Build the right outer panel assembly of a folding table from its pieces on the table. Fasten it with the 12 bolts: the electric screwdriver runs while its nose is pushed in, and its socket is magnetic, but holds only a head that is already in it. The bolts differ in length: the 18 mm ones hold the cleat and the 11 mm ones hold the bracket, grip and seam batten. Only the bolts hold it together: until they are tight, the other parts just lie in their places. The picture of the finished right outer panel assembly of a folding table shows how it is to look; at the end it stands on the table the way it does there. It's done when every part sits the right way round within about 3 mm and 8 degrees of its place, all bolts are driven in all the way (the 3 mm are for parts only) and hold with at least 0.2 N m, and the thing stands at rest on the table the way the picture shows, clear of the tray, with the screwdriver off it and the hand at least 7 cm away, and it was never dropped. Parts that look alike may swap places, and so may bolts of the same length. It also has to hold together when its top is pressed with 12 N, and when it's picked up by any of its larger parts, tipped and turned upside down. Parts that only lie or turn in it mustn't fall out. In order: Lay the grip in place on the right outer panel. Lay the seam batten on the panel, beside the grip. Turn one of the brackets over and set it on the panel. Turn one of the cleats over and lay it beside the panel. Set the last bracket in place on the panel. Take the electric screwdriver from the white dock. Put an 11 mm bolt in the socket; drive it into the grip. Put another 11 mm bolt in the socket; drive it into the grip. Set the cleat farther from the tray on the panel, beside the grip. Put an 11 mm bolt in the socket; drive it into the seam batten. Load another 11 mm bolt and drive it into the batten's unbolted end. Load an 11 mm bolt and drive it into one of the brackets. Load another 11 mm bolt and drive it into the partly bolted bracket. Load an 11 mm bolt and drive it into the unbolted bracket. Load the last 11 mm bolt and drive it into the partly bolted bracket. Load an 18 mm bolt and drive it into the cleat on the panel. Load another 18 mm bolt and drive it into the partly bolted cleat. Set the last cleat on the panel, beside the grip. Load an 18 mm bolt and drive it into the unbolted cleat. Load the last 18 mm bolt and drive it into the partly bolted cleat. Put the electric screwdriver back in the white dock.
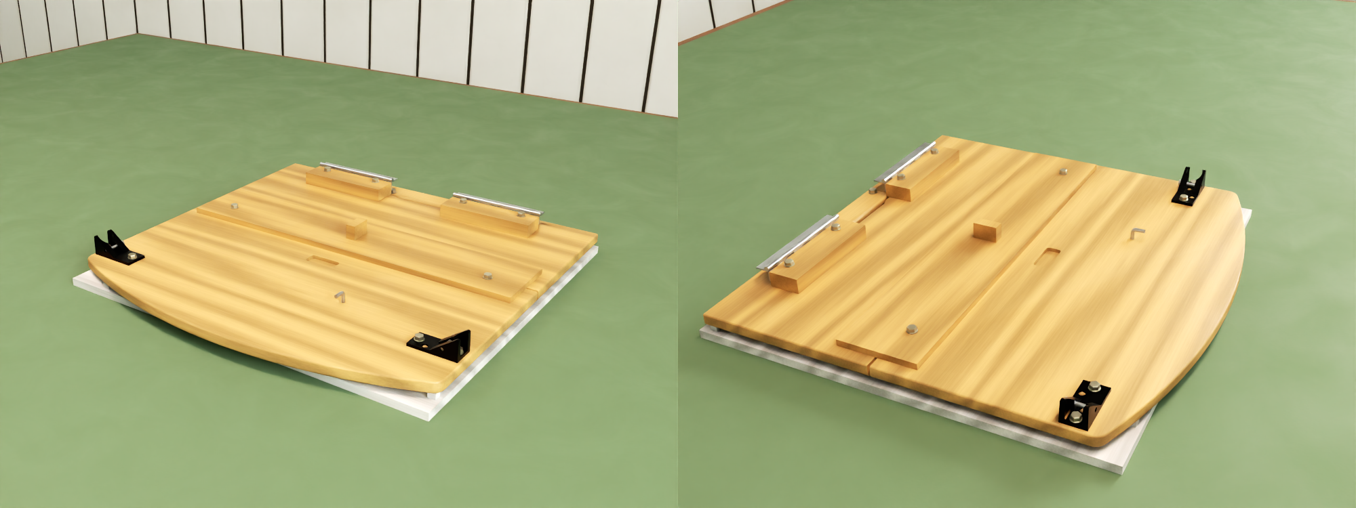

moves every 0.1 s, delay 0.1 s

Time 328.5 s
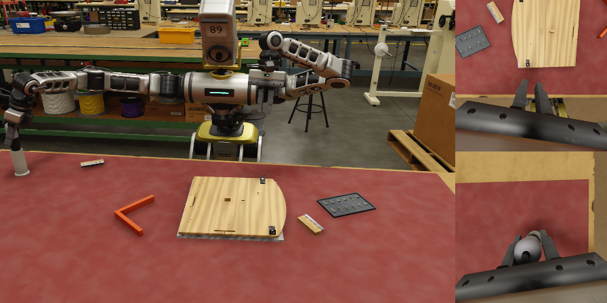C525 R314625541458591494487500599035e367587608 L528594529493598480405500530016e594570562

hold
hold
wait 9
R500500500500500500490
R500500500500500500490
R500500501501500500490
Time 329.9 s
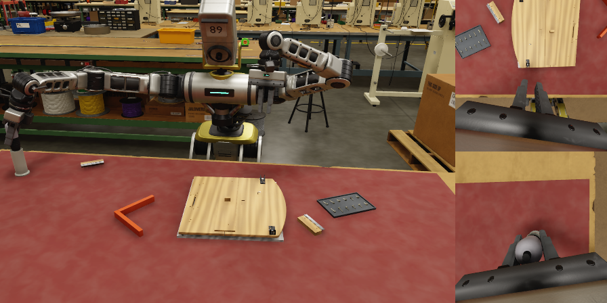C525 R314625540458591494487501599033e367587608 L528594529493598480405500530016e594570562

R500498501
R500494501
R500483501
R500472501
R501465499
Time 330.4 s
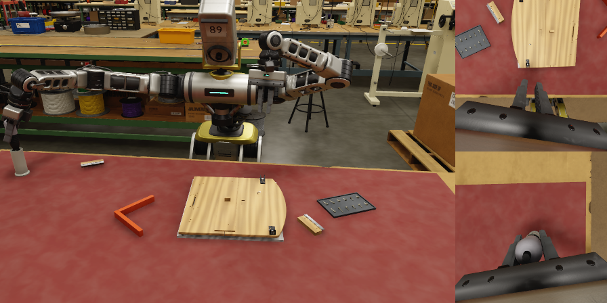C525 R313620541458591495487500599033e368586607 L528594529493598480405500530016e594570562

R501463499
R501462499
R500462499
R500465499
R500469500
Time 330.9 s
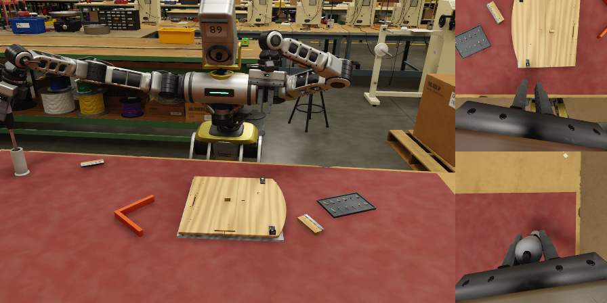C525 R313601541458591495487500599033e372578601 L528594529493598480405500530016e594570562

R500479500
R500489500
R500496500
hold
hold
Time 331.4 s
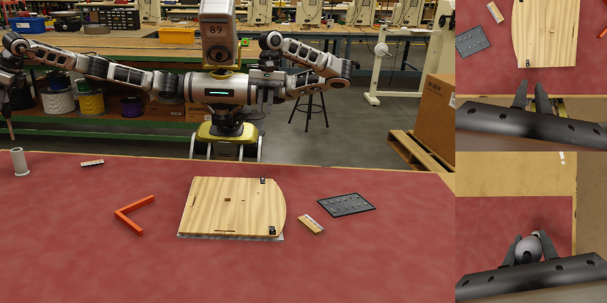C525 R313593541458591495487500599033e376573596 L528594529493598480405500530016e594570562

hold
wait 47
L501500500500500500494
R502499499 L502501499
R507500499500499499500 L505504496501498500500
R519501497499496498500 L514511490502496500500
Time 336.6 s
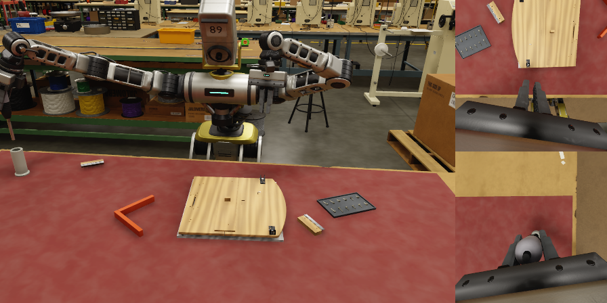C525 R314593540458591495487500599033e376573596 L529594529493598480405500530010e594570562

R531503495499493496500e490504522 L524518484502493501500
R546504492499491494500 L533524478503491501500
R556504490499489492500 L538527474504490501500
R558503491498488492500 L539529473504489500500
R557502492498488492500 L538528473504489500500
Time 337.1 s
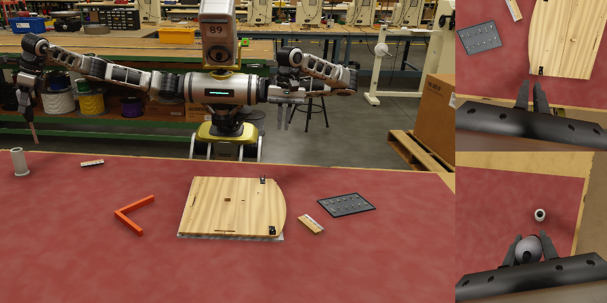C525 R336596537468594487472503596033e371576605 L545606518495599486401497515010e601578565

R556502492498488492500 L537528473504489500500
R556503491498489492500 L538529472503489500500
R556504490497489493500e499501502 L539530472503488500500e504509502
R556503489496488493500 L540531473504488499500
R556503490496488493500 L539529474503489499500
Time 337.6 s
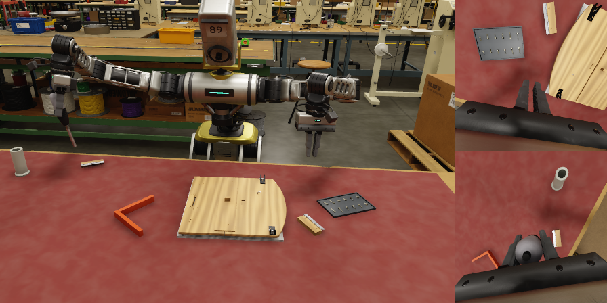C525 R366598532484596478453512587033e369578609 L565621504497600492400496494010e605585567

R557503490497488493500 L537528475503490499500
R558502490496488493500 L539528474503489499500
R559501490495488493500e504496493 L538528473503489499500
R559501490495488494500 L534524476502490499500
R557502490495488494500 L526519481501493499500
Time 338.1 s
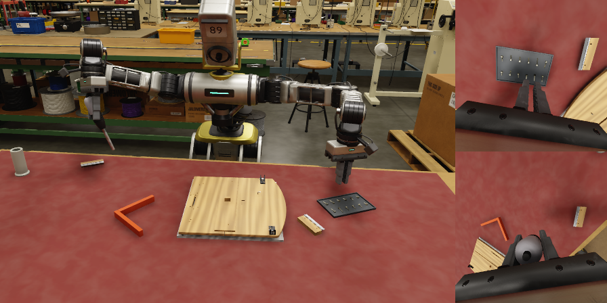C525 R396600528501595469437525574033e370578606 L587637490499600499404499474010e602590562

R555503490495488494500 L515511488501496499500
R554503491494488494500 L506505494
R554501491494489495500e507494486 L502501498500499500500
R555501490494489495500
R555501490493489495500
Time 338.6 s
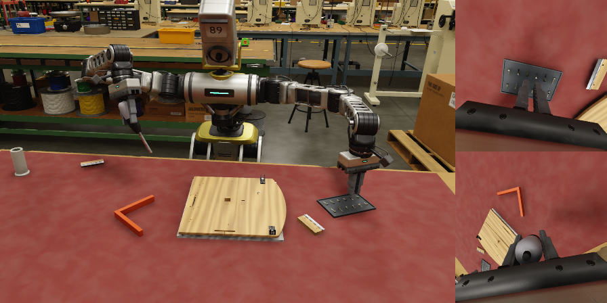C525 R426601523517591462426537556033e374576599 L593641486500600501405500468010e597592558

R554503491493489495500
R554503491493489495500e513496481
R555502491492489495500
R556501491491489495500
R555500491492490495500
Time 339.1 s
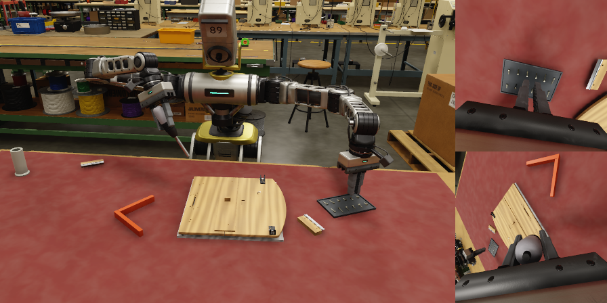C525 R455603519533583455421550535033e381574588 L593641486500600500405500468010e597592558

R548499492493491496500
R536499494494493497500e515497485
R521499496496496498500
R509499497
hold
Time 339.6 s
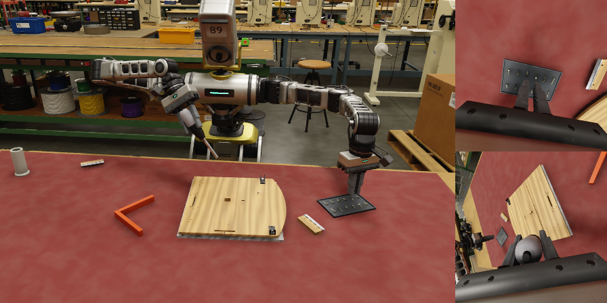C525 R474604516543577452420557519033e389573579 L593641486500600500405500468010e597592558

hold
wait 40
L499501500
L498505498500498500500
L497511495500496499500
L497516493500494499500
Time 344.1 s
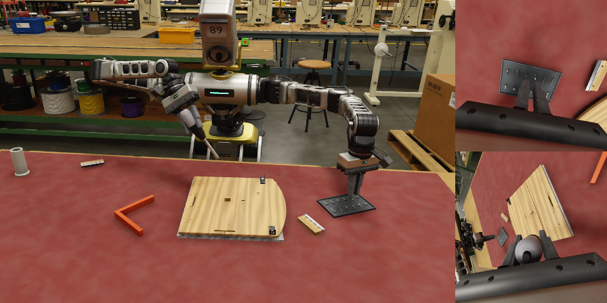C525 R475604516543577452420557520033e390573578 L592643485500600500406500466010e597592557

L497517493500494500500
L497513495499495500500
L498507498500497500500
L500503499
hold
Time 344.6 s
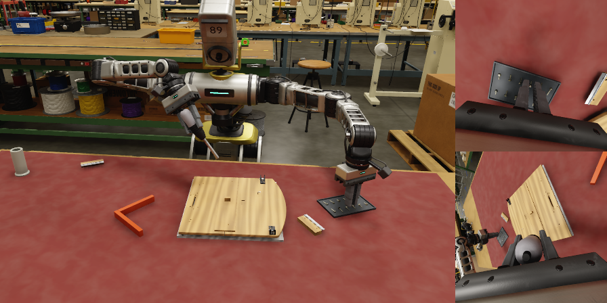C525 R475604516543577452420557520033e390573578 L591649483500600500409500458010e594595555

hold
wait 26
L499502500
L499504500
L499508500499501500500
L500510500
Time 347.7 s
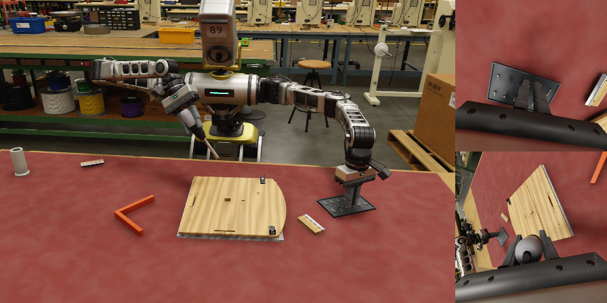C525 R475604516543577452420557520033e390573578 L591650483500600500409500458010e594596555

L500510500
L500507500
L500504500
L501502500
hold
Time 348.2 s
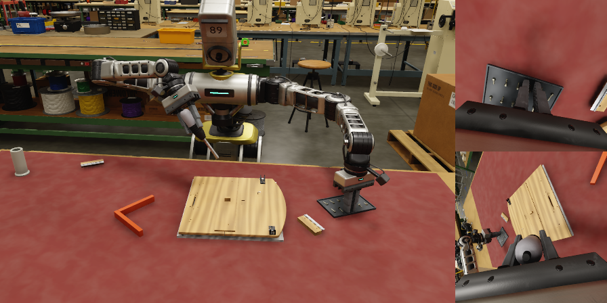C525 R475604516543577452420557520033e390573578 L591654483500600499409500459010e594597555

hold
L500500500500500500497
L500500500500500500509
L500501500500500500497
L500501501500500500497
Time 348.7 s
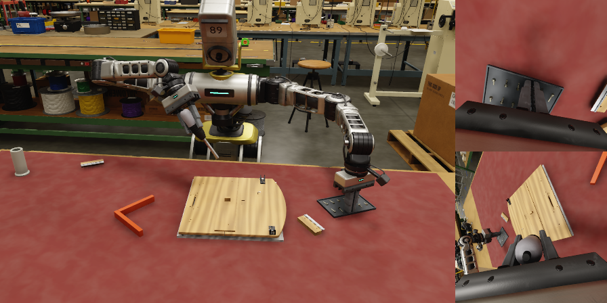C525 R475604516543577452420557520033e390573578 L591655482500600499409500459008e594597555

hold
hold
hold
hold
hold
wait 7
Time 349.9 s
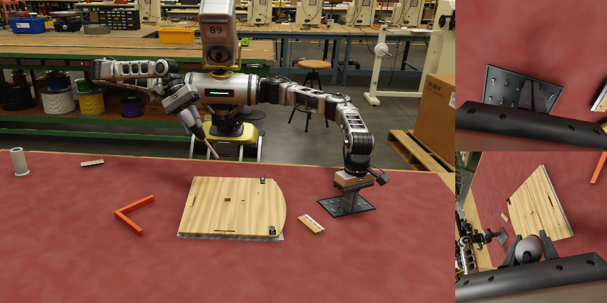C525 R475604516543577452420557520033e390573578 L591655483500600499409500459002e594597555

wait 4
L500499500
L500497500
L499488499
L498476499
L495469500500499501500
L490468503501497503500
L475476509502492508500e504488504
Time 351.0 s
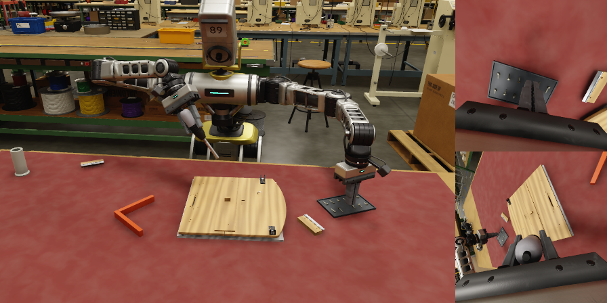C525 R475604516543577452420557520033e390573578 L590646483500600500409499459002e594594555

L458486515502487512500
L450495520503484514500
L448499522505483516500
L448499522506482517500
L448497520507483516500
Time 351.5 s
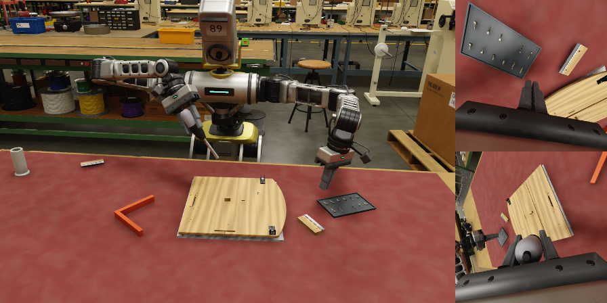C525 R475604516543577452420557520033e389572578 L569639490478598502423484439002e599592559

L448497519508483516500
L447497519509484516500
L447498520510484516500e504505503
Re500503500 L447498520510485516500
L447497520511485516500e501506501
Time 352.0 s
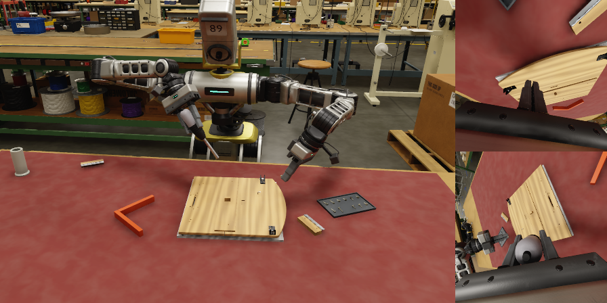C525 R475603516543577452420557520033e389572578 L540637500451587504451476416002e602596561

Re501503501 L447497521513486516500
L446494522513486516500e499504499
L446497522514487516500
L450495519513489515500
L456498516511491512500
